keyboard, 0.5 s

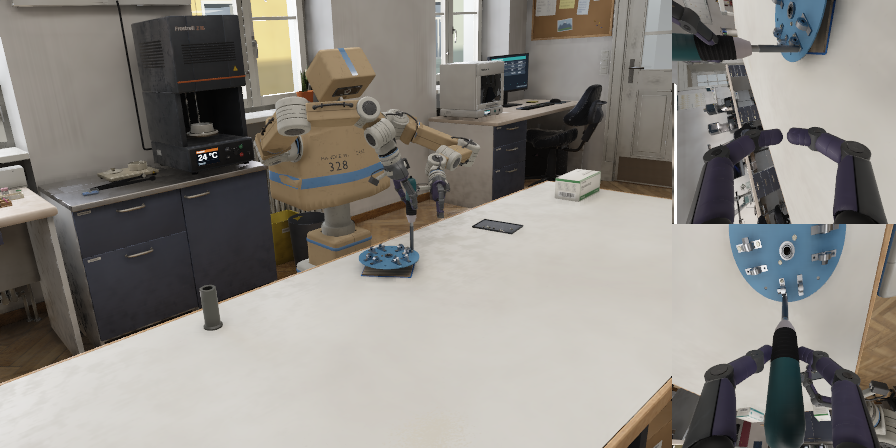R 191 454 1556, 36 92 14, -33 -1 94, 24, tips 0 -19 145, 0 21 146. L 300 515 1653, -8 43 -90, 5 90 43, 3, tips 0 11 129, 0 -9 129. Base. Camera 643, -2 31 95, 100 7 0

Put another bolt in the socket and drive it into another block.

R> x15 L> d48 f12 w28 i8 e23 l36 z3
